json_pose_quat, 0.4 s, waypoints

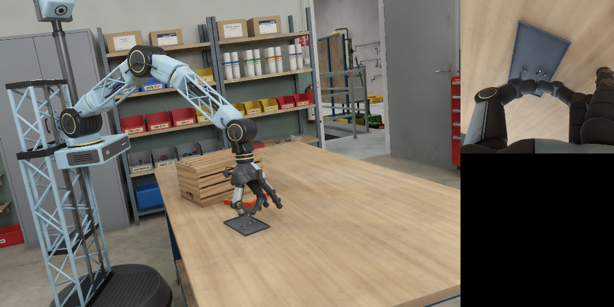R 787 -440 797, -1 -11 -99, 65 76 -9, 0, tips 0 -13 157, 30 114 165, 0 10 160, -30 115 165. Base. Camera 859 -1594 1250, -10 97 -20, 99 7 -13
{"arm": {"position": [0.787, -0.440, 0.797], "rotation": [0.017, 0.345, 0.937, -0.055], "gripper": 0.000, "thumb": [0.000, -0.013, 0.157], "index": [0.030, 0.114, 0.165], "middle": [0.000, 0.010, 0.160], "ring": [-0.030, 0.115, 0.165]}, "base": [0.000, 0.000, 0.000]}

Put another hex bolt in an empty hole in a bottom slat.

{"arm": {"position": [0.793, -0.307, 0.876], "rotation": [0.079, 0.462, 0.850, -0.240], "index": [0.030, 0.115, 0.164], "middle": [0.000, 0.007, 0.159]}, "base": [0.000, 0.000, -0.001]}
